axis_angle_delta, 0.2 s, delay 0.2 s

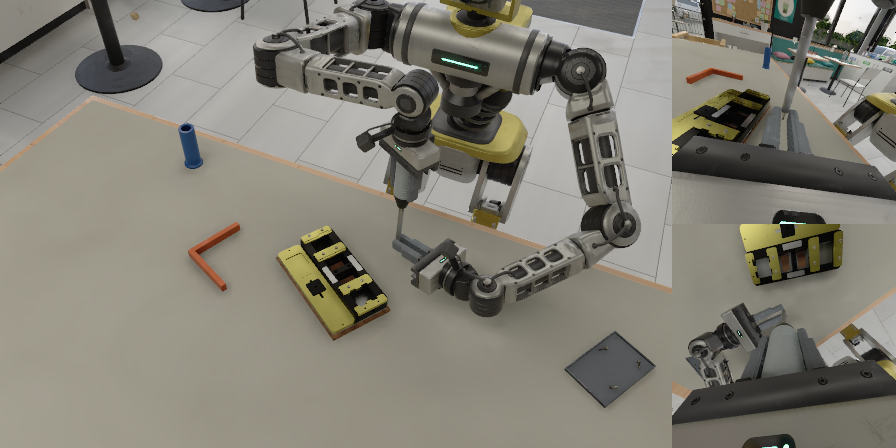R 379 0 1019, 0 0 -100, -50 -87 0, 38. L 384 9 870, -34 -93 -12, -94 34 -1, 10. Base. Camera 1163 249 1799, -61 -30 -74, -45 89 0

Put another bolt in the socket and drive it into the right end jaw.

right position: 0.1 0.0 1.3; rotation: 0.32 -0.93 -0.16 0.1; gripper: 2.8
left position: 0.5 1.8 -0.3; rotation: 0.87 0.50 -0.02 1.0; gripper: 1.0
base: 0.0 0.0 0.0
